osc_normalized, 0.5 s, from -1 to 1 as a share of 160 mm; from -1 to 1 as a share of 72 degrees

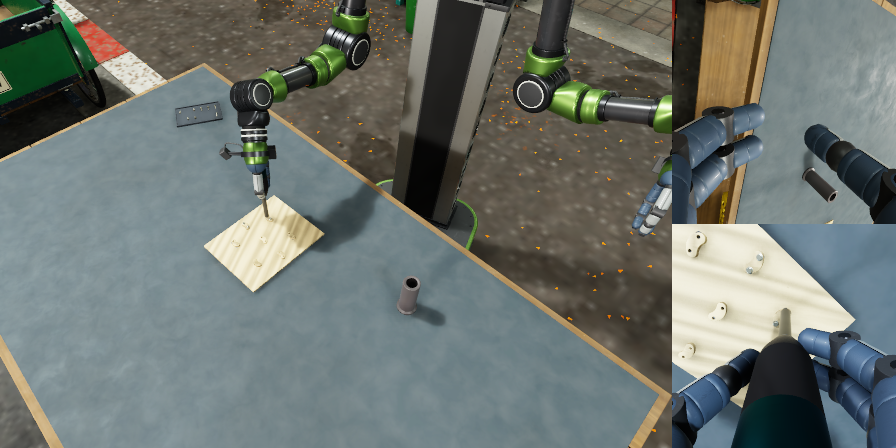R 547 -278 123, 2 0 -100, -87 -50 -2, 22, tips 0 -22 145, 12 17 146, -12 17 146. L 400 543 257, 54 -8 -84, 82 -15 55, 26, tips 0 22 146, 12 -21 147, -12 -21 147. Base. Camera 1194 251 992, -56 -28 -78, -44 90 0

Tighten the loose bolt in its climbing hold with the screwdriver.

[0.000, 0.000, 0.000, 0.000, 0.000, 0.000, 0.88, 0.000, 0.000, 0.000, 0.000, 0.000, 0.000, 0.000, 0.000, 0.000, 0.000, 0.000, 0.000, 0.000, 0.000, 0.000, 0.59, 0.000, 0.000, 0.000, 0.000, 0.000, 0.000, 0.000, 0.000, 0.000, 0.000, 0.000, 0.000]
